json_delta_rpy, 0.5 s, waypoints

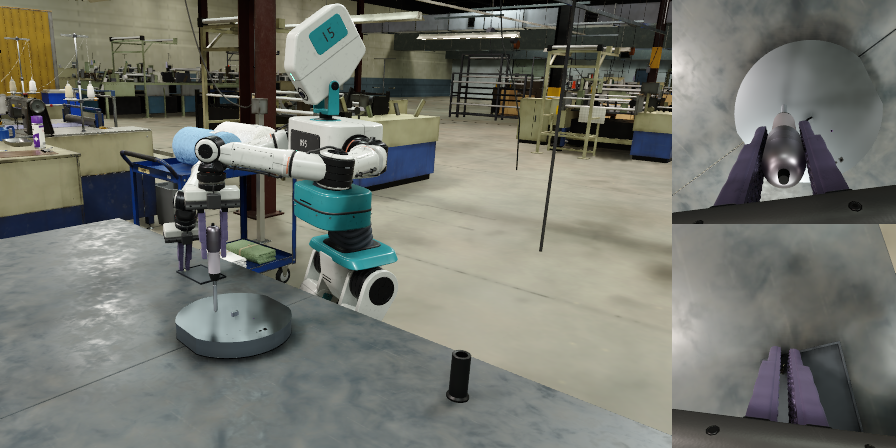R 495 -180 779, -3 -35 -94, -100 9 -1, 9. L 532 273 969, 0 0 -100, -98 19 0, 36. Base. Camera 921 1537 1409, -49 -83 -27, -87 50 3

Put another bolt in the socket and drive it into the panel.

{"right": {"position": {"x": -0.5, "y": 0.8, "z": -2.7}, "rotation": {"roll": 0.3, "pitch": 0.3, "yaw": 0.2}}, "left": {"position": {"x": -1.9, "y": -1.0, "z": 1.0}, "rotation": {"roll": -0.1, "pitch": -0.7, "yaw": 0.0}, "grip": 0.00}, "base": {"forward": 0.0, "left": 0.1, "turn_left": 0.0}}
